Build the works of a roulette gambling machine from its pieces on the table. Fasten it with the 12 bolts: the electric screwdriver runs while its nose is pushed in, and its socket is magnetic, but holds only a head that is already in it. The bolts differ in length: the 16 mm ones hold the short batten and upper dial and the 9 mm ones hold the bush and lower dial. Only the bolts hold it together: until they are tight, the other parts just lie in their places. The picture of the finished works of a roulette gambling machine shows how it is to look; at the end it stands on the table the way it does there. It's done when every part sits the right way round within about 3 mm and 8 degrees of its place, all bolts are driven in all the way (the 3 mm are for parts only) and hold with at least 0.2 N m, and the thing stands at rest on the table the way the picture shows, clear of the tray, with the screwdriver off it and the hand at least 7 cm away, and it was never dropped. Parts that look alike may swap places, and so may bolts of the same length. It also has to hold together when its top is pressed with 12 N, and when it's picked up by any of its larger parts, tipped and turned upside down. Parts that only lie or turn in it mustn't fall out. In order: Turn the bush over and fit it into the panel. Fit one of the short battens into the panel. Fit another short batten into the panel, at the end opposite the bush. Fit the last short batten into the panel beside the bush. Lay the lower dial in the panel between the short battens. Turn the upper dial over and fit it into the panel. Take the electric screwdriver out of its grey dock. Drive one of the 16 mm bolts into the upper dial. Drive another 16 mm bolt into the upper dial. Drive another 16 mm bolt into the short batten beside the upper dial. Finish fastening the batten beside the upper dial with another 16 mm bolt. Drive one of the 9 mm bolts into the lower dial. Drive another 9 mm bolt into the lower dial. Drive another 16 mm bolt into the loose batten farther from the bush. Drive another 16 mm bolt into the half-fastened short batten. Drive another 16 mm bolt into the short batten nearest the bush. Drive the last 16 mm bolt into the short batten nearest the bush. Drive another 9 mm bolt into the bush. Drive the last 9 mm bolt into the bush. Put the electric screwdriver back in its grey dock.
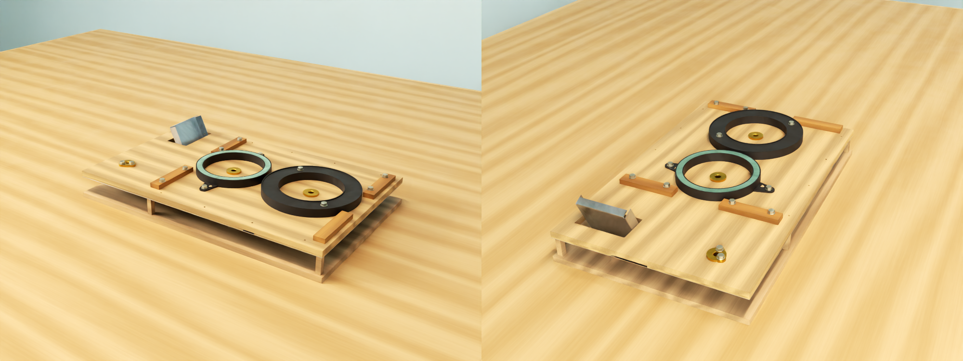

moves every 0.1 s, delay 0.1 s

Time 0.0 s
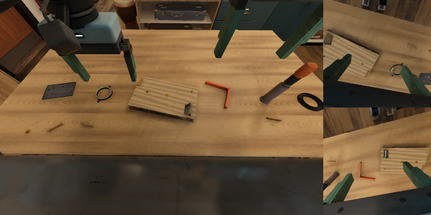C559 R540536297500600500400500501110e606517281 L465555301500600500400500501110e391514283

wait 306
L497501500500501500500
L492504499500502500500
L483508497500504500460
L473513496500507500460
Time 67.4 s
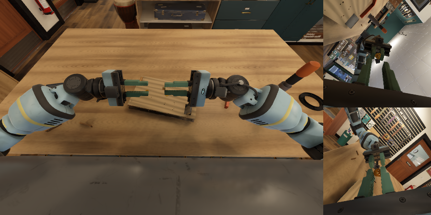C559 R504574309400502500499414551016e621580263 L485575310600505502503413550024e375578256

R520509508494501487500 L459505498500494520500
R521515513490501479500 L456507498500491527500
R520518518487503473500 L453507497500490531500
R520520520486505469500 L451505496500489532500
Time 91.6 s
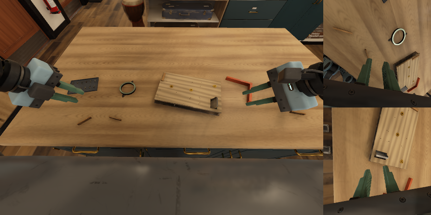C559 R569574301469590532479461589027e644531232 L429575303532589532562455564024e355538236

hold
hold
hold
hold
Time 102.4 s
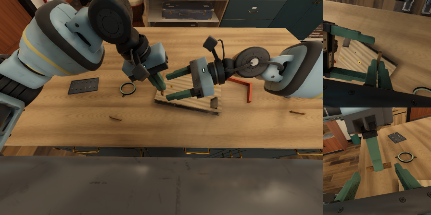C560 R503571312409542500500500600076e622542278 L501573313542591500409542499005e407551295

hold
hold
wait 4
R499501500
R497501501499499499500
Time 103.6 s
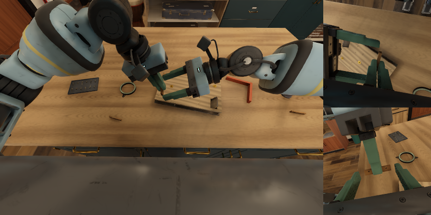C560 R501572313410544498498500600076e620542281 L501573313542591500409542499005e407551295

R497502500
R498501500
hold
hold
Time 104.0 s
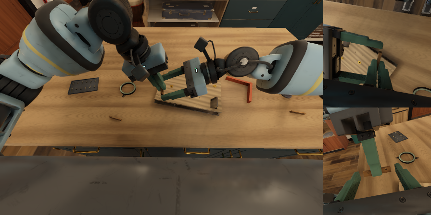C560 R500572313410544498498500600076e619542281 L501573313542591500409542499005e407551295

R500500500500500500460
R500500500500500500460
R500500500500500500460
R500500500500500500460
R500500500500500500490
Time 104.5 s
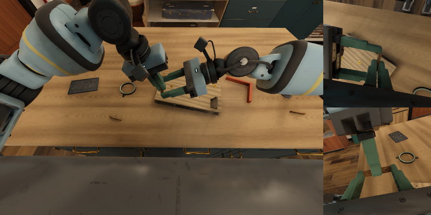C560 R500572313410544498498500600058e619542281 L501573313542591500409542499005e407551295

R500500500500500500490
R500500500500500500490
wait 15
L500500500500500500519
hold
hold
hold
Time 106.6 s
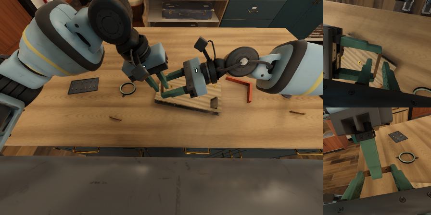C560 R500573313410544498498500600058e619542281 L501573313542591500409542499024e407551295

hold
L499497499
L497493499
L494487499
L490481500
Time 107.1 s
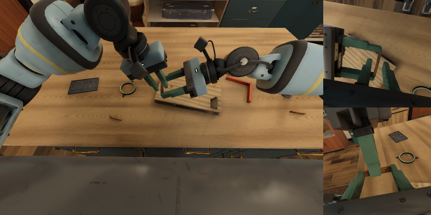C560 R500572313410544498498500600058e619542281 L499570312543591500409543499024e407550294

R503499500 L487478500500499501500
R507497501 L485479499499497501500
R514499502499501496500 L481490498497493503500
R521504504498501490500 L476503498495487505500
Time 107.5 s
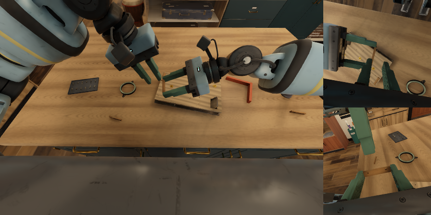C560 R504572313412548499499501600058e621541280 L491563312539592501409539490024e403545293

R529511507497502483500 L471517496492481507500e480499490
R536518510496503475500 L467529495491476509500
R540525514496504469500 L465535495491473510500
R541531516495505466500e486468509 L464536496491471510500
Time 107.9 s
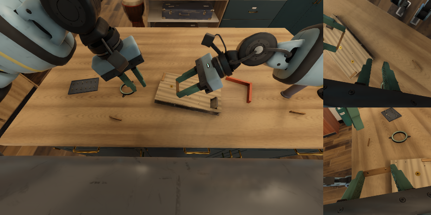C560 R520581319436577499506506600058e621531279 L476576309527596500416524452024e393547288

R542534516496506464500 L462537496493470510500
R542532515497507464500 L462537495494471510500
R539531512498507467500 L463538494495471510500
R535528510499506471500e474485515 L463539494496471510500
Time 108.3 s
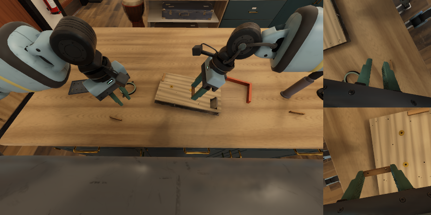C559 R539597326481598500520504598058e613522285 L461594310512599500442507419024e385553284

R526525507500504478500 L466537496497473509500
R517522505500502485500 L470532497498477508500
R509520503500501492500 L479527498500483506500
R503518501 L488524498500490504500
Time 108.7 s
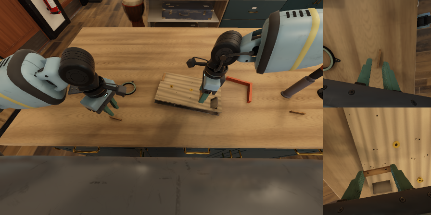C560 R544604327500600500522500598058e605520289 L449605306502600500469501405024e378556273

R501513499 L494520498500495502500e498504497
R500508499 L497516499
R500504500 L498511500
L499507500
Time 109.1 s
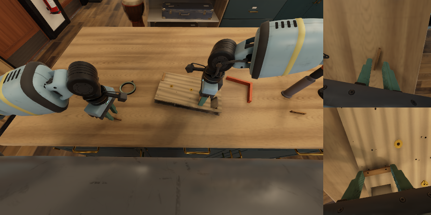C559 R544604322500600500523499597058e604519285 L446609302500600500473500404024e376555270

R500501500 L500504499
L501502500
hold
hold
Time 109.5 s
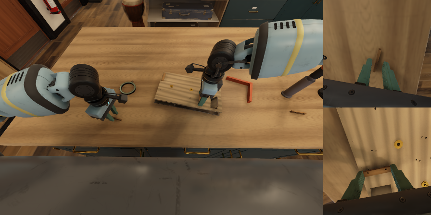C559 R544605322500600500523500597058e604519285 L447610302500600500472500404024e377556270

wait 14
R500501500
R500502500499501501500
R500503500
R500503500499500501500
R500502500499500500500
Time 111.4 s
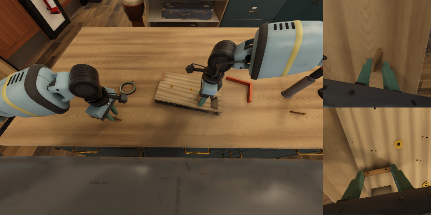C559 R544606322499600499524501597058e604520285 L447610302500600500472500404024e377556270

hold
hold
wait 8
R500501500
R500502500
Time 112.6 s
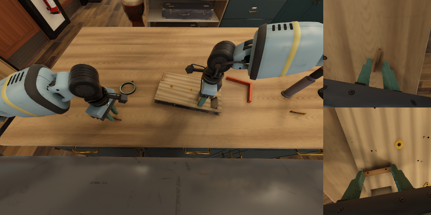C559 R544606322499600499524501597058e604520285 L447610302500600500472500404024e377556270

R501503500
R501502500499500500500
hold
R500501500
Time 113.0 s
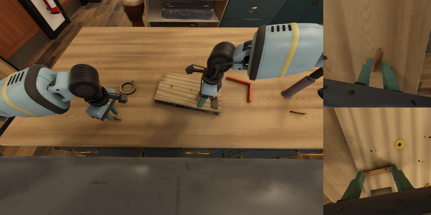C559 R544607323499600498524502597058e604521285 L447610302500600500472500404024e377556270

hold
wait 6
R500500500500500500514
R500501500500500500512
hold
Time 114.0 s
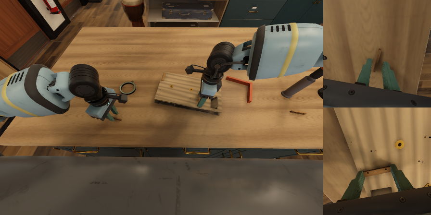C559 R544607323499600498524502597072e604521285 L447610302500600500472500404024e377556270

R500500500
hold
hold
hold
hold
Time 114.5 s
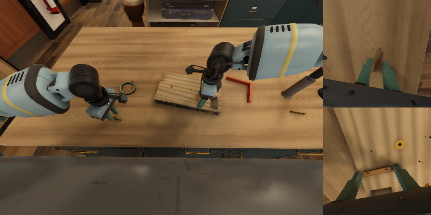C559 R544607322499600498524502597070e604521285 L447610302500600500472500404024e377556270

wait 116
L500501499
L500502499
L501504500
L501506500500499500500
L502507500
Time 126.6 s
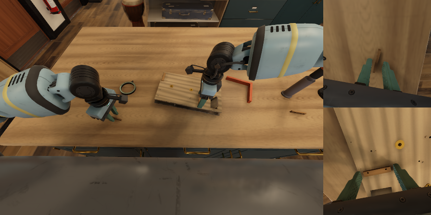C559 R544607322499600498524502597070e604521285 L447611302500600500473500404024e377557270

L502507500
L501506499
L501504500500499500500
L501502500
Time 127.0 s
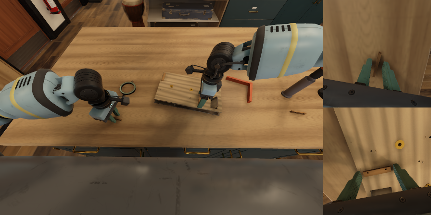C559 R544607322499600498524502597070e604521285 L447614302500600500473500404024e377558270

hold
L500500500
L500500500500500500476
hold
hold
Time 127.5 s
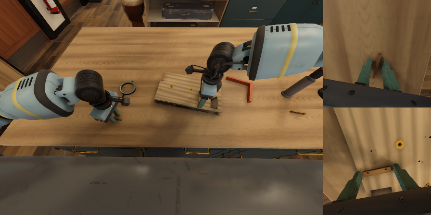C559 R544607322499600498524502597070e604521285 L448614302500600500474500403017e377558270

hold
hold
hold
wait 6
R500498500 L500498500
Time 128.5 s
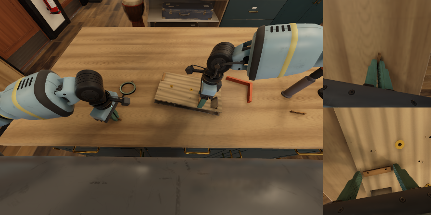C559 R544607322499600498524502597070e604521285 L448614302500600500474500403005e377558270

R500495500 L500495500
R499489500500500501500 L500489500
R497482499500499502500e503489496 L500483500500501500500
R494476497501497504506 L505478501501504498500
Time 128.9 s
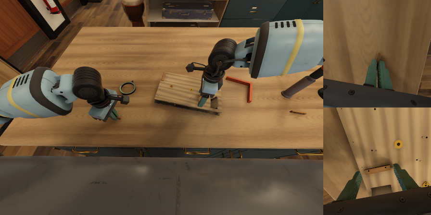C559 R544602322498600498523502597070e605518284 L448610302500600500473500404005e377556270

R488471495501495509500 L512474502502508495500
R482468492501492513500 L521473502504514492500
R474465490503490518500 L532473504507520489500
R470464488504488521500 L540473505510525487500
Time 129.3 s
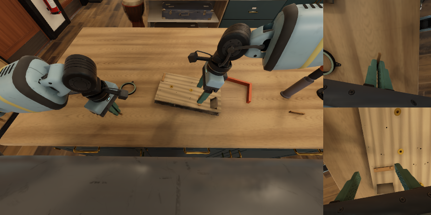C559 R537593325479598500512503599076e612520285 L458603309512599505455511411005e380557278

R468463488505487522500e516503488 L543473507513527485500
R467463488506487523500 L544473507515528485500e508498510
R467463487507488523500 L544473508516527486500
R469467487507489522500e510509493 L545471508518526487500
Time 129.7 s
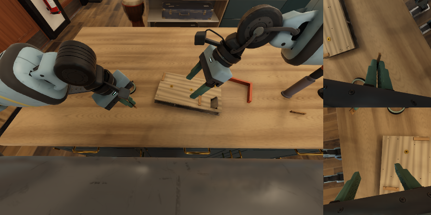C559 R521572313448585501492494600076e617519275 L476586306537591516429539442005e383552277

R471473488507490520500 L545471506520525487500
R473481491506493516500 L542472504520524488500
R476491494504495511500 L537475504519520490500e513500508
R479501496503497507500 L530481504516515492500
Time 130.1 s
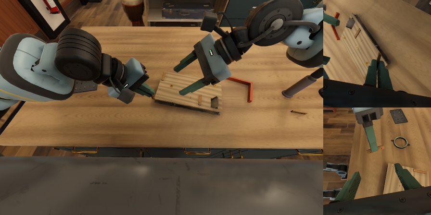C559 R508562309428569501483481597076e618521275 L496572309561575525424565489005e389552282

R482507499501499504500 L519488503511510495500
R487509500 L510494502506505497500
R491507501500500500500 L504497501
R495504501
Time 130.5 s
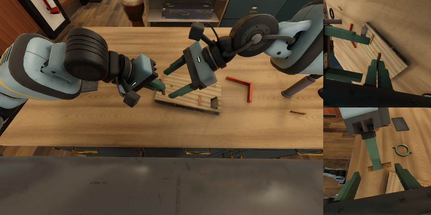C559 R503566309427568501483481597076e615523278 L501570309565571526426568499005e392554283

L500500500500500500500
hold
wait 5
R499501500
R499502501
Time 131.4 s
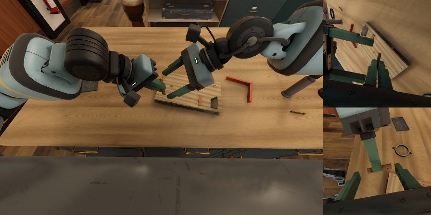C559 R503566309427568501483480597076e614524279 L501570309565571526426568499005e392554283

R497504503501499499500
R495506504
R494507503501500499500
R495506502
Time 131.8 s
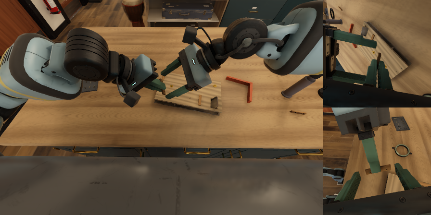C559 R501568310427569501482480596076e612524280 L500570310565571526426568499005e391554283

R496504501500500499500
R497502500
hold
hold
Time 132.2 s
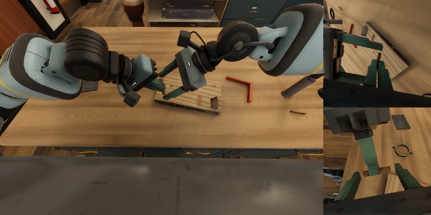C559 R500570311428570501482480596076e610524281 L500570310565571526426568499005e392554283

R500500500500500500460
R500500500500500500460
R500500500500500500460
R500500500500500500490
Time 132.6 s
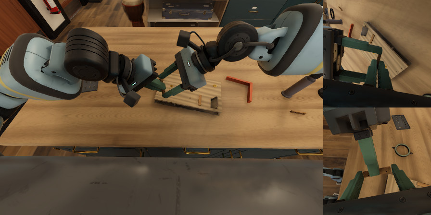C559 R500570311428570501482480596059e610524281 L500570310565571526426568499005e392554283

R500500500500500500490
R500500500500500500490
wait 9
L500500500500500500519
hold
hold
hold
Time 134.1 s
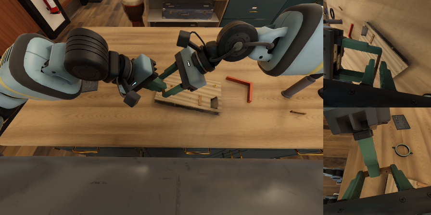C559 R500570311428570501482480596058e610524281 L501570309565571526426568499024e392554283

L498498499
L496495498
L493491497
L489487495
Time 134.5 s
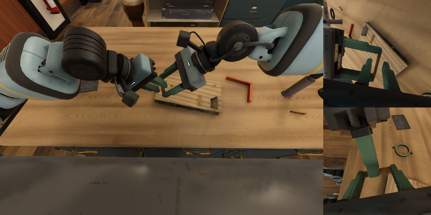C559 R500570310428570501482480596058e610524281 L499568309565571526427568499024e390552283

R501499500 L483483493
R504497500 L478481492
R505497502499501497500 L473484493500500502500
R505501506497504493500 L468489494500499504500
